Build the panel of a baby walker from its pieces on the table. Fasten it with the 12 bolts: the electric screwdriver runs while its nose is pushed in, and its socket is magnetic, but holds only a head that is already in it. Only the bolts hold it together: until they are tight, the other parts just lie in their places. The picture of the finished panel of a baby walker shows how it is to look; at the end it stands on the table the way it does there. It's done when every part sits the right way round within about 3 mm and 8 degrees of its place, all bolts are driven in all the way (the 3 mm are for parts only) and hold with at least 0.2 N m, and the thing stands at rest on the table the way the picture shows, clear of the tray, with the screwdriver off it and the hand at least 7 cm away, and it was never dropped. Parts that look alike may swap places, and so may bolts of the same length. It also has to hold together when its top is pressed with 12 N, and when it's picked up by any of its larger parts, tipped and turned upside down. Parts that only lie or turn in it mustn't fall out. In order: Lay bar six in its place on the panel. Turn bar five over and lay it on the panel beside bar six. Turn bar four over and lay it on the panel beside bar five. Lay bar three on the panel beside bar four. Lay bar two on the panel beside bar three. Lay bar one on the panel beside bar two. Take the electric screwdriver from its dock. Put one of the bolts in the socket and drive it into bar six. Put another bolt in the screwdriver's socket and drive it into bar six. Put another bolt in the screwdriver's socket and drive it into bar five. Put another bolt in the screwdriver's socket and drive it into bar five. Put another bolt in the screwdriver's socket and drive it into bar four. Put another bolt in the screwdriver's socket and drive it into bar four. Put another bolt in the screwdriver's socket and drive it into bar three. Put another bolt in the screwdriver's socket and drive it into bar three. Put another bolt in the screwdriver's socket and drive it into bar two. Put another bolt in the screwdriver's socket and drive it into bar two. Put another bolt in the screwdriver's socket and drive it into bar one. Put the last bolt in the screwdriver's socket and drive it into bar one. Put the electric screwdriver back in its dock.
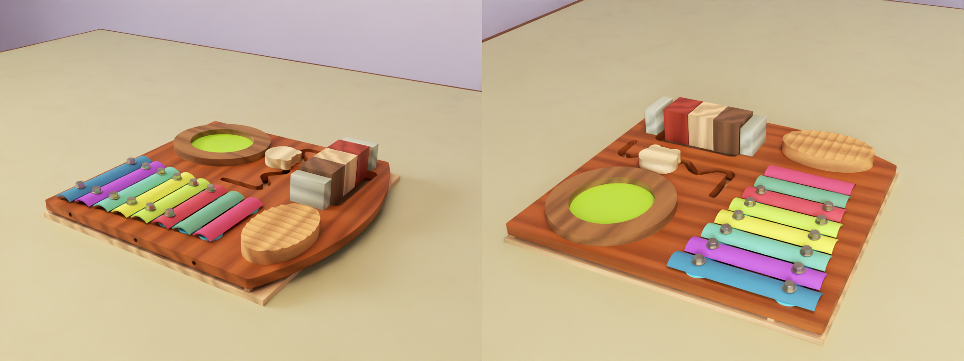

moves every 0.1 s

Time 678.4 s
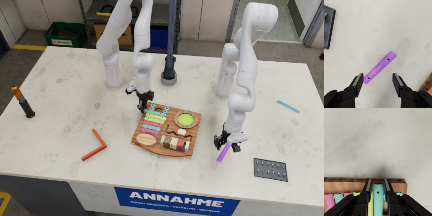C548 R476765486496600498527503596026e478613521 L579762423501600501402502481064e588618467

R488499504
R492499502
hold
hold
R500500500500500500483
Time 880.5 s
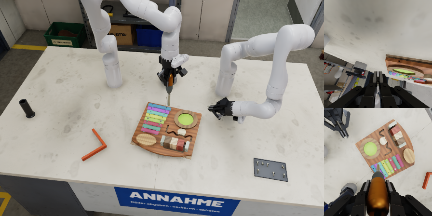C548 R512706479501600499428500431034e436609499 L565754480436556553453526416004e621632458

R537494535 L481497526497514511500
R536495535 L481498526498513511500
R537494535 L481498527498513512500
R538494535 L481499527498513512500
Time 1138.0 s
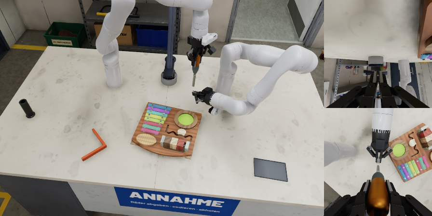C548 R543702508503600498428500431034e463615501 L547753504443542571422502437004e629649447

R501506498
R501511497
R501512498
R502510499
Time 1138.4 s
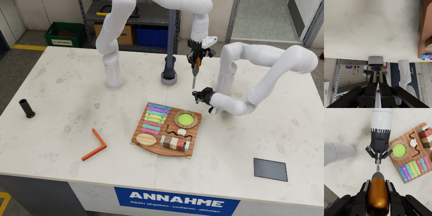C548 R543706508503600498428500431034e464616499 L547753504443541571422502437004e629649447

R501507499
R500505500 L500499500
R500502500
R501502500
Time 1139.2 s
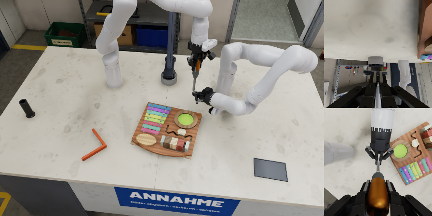C548 R544709507503600497428500431034e465616499 L547753504444542571422502437004e628649447

R500506500
R499506500
hold
hold
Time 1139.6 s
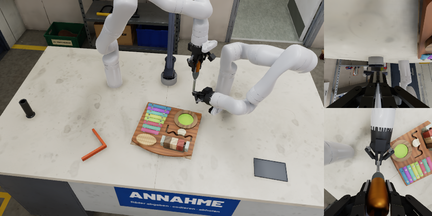C548 R544711507503600498428500431034e465617499 L547753504444542571422502437004e628649447

hold
hold
R500502500
hold
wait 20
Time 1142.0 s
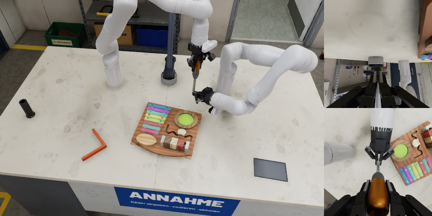C548 R544711507503600498428500431034e465617499 L547753504444542571422502437004e628649447

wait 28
R500501500
R499500500 L500500500501500500514
hold
hold
hold
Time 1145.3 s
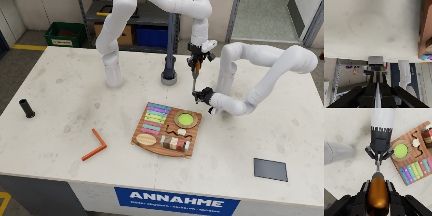C548 R544711507503600498428501431034e465616499 L547753504444542571422502437005e628649447

hold
L500500499
R501495500 L502499497
R500491500 L505497493
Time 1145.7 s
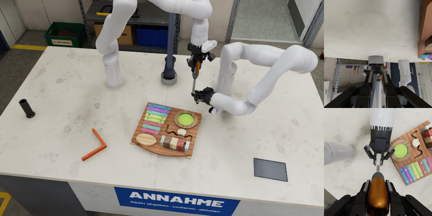C548 R544710507503600498428501431034e465616499 L548753503444541572422502437020e628649447

R493490497 L510493487
R480495492 L514489478
R469500486e470490498 L517487469501500500500
R462503484 L518487461502499500500
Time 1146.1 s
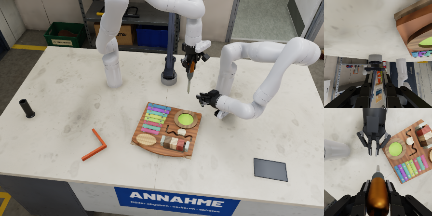C548 R535709503503600498428501431034e458613499 L554748493443541571422503437020e630643452

R459504483 L518487457502499500500
R458505483 L518486454502499499500
R458505483e464491506 L518486454502499500500e505502500
R458505482 L518486455
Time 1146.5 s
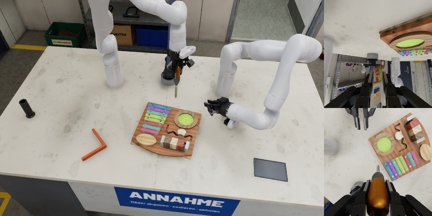C548 R517712496503600498428501431034e442608501 L562742474442540571424504435020e631641454

R462509484 L519487456
R472516488 L521486456500501500500
R483520493 L521486457499501501500
R493517497 L519487459499502501500
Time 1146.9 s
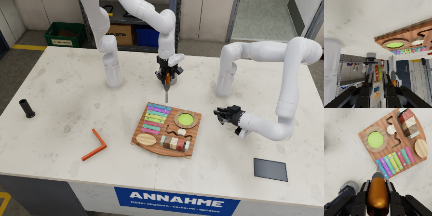C548 R507718492503600498428501431034e433607502 L570736458442541571423503436020e632643453

R498511499 L515490467
L510493478500502501500
R500500500 L506496488
L502499495
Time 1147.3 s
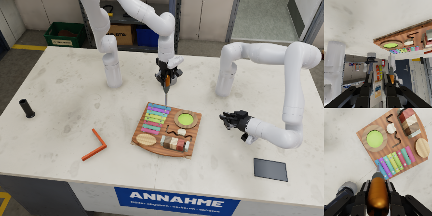C548 R506721491503600498428500431034e434607501 L575732447444541572422502437020e632647450

L500501499500500500500
L499501500
hold
hold
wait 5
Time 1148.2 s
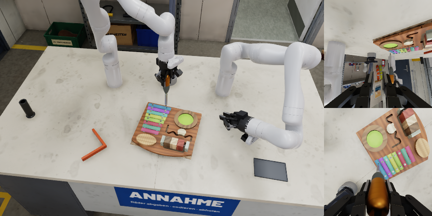C548 R506721491503600498428500431034e434607501 L575733447444541571422502437020e632647450

hold
hold
hold
hold
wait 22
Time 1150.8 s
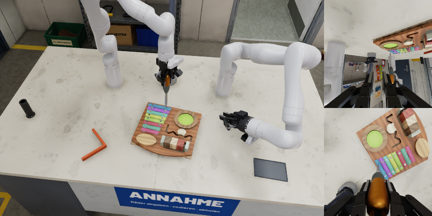C548 R506721491503600498428500431034e434607501 L575733447444541572422502437020e632647450

hold
hold
hold
hold
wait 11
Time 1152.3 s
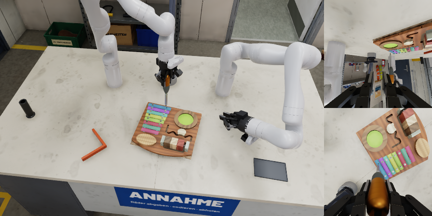C548 R506721491503600498428500431034e434607501 L575733447444541572422502437020e632647450

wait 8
R502501498
R503503497
R503504497
R502503498
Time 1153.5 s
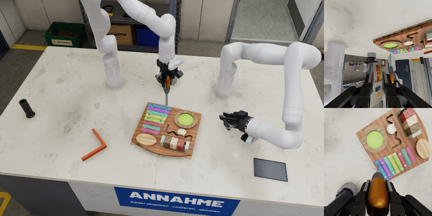C548 R507722490503600498428501431034e435608500 L575733447444541572422502437020e632647450

hold
R500501499
hold
R499501500
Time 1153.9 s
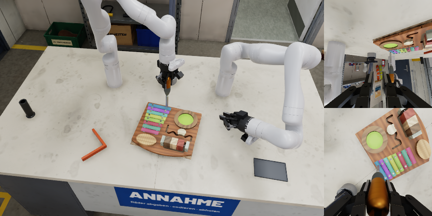C548 R507723490503600498428500431034e435609499 L575733447444541572422502437020e632647450

R499501500
R500502500
R500502500
R500503500
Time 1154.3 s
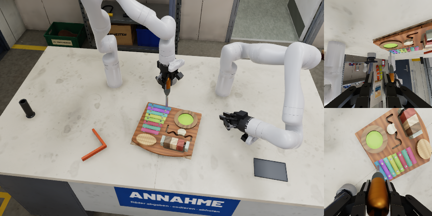C548 R507724490503600498428500431034e436609499 L575733447444541572422502437020e632647450

R500503500
R500502500
R500501501
hold
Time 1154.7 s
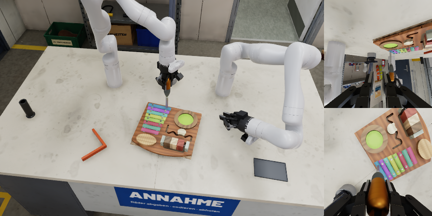C548 R507725490503600498428500431034e436609498 L575733447444541572422502437020e632647450

hold
hold
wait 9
R500502500
R500505500
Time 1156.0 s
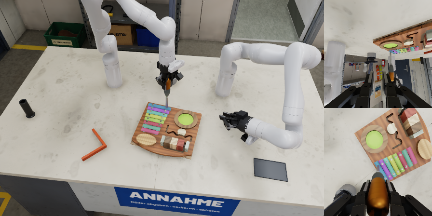C548 R507725490503600497428500431034e436609499 L575733447444541572422502437020e632647450

Re501503493
R500504500
hold
R499504499
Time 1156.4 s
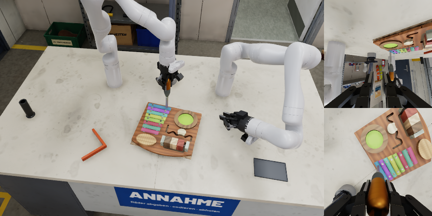C548 R507726490503600498428500431034e436610497 L575733447444541572422502437020e632647450

hold
hold
R500504500
hold
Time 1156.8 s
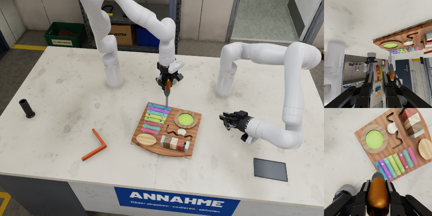C548 R507726490503600498428500431034e436610497 L575733447444541571422502437020e632647450

hold
hold
R499504500
hold
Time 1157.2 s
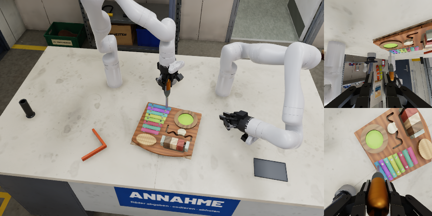C548 R507726490503600498428500430034e436610497 L575733447444541571422502437020e632647450

hold
hold
R500504499
hold
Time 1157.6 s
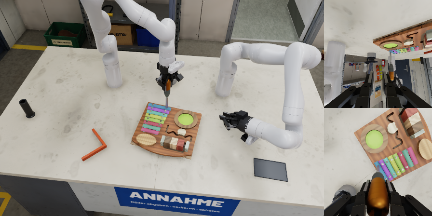C548 R507727490503600498428500430034e436610497 L575733447444541571422502437020e632647450

hold
hold
R499504500
hold
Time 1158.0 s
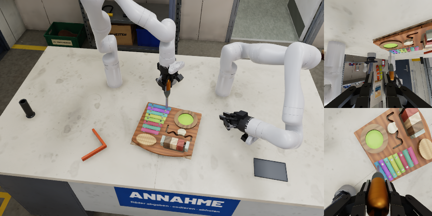C548 R507727490503600498428500430034e436610497 L575733447444541571422502437020e632647450

hold
hold
hold
R500504500
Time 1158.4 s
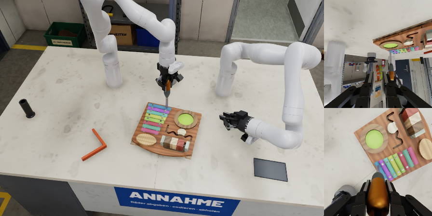C548 R507727490503600498428500430034e436610497 L575733447444541571422502437020e632647450

hold
hold
hold
hold
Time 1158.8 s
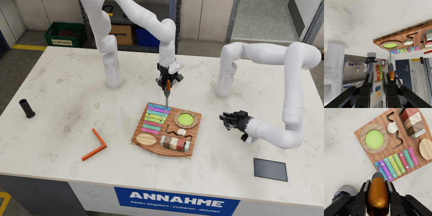C548 R507727490503600498428500430034e436610497 L575733447444541572422502437020e632647450

hold
hold
R499504499
hold
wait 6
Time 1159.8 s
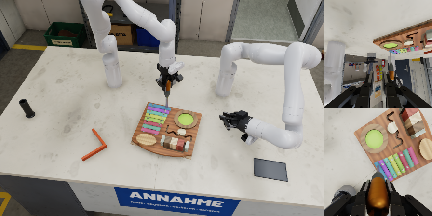C548 R507727490503600498428501430034e436610496 L575733447444541571422502437020e632647450

R500501500
R499496500
R499490500
R499483500
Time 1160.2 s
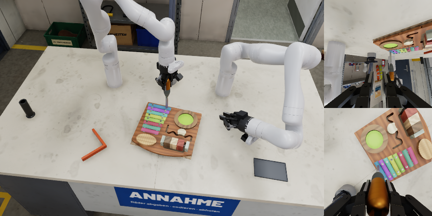C548 R507725490504600498428501431034e435609498 L575733447444541572422502437020e632647450

R501473500
R502470500
R501474499
R500482499
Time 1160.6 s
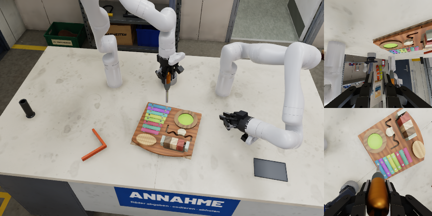C548 R507714490503600498428500431034e433607503 L575733447444541572422502437020e632647450

R500490500
hold
hold
hold
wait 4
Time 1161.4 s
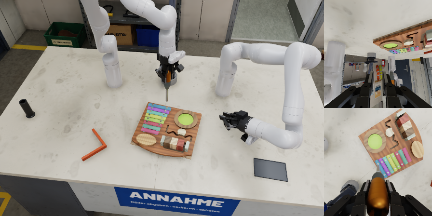C548 R507713490503600498428500431034e432606504 L575733447444541572422502437020e632647450

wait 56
R499499499
R494498496500502500500
R487497492500505500500
R476496486501509501500
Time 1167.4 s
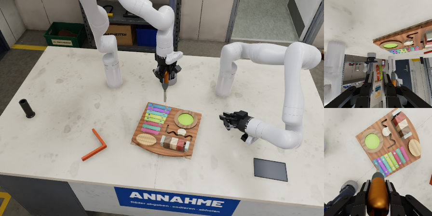C548 R505712489503600497426500433034e431606505 L575733447444541572422502437020e632647450

R466495480502513501500e479496510
R457494477502515501500
R453494477502516501500
R451494478502516501500
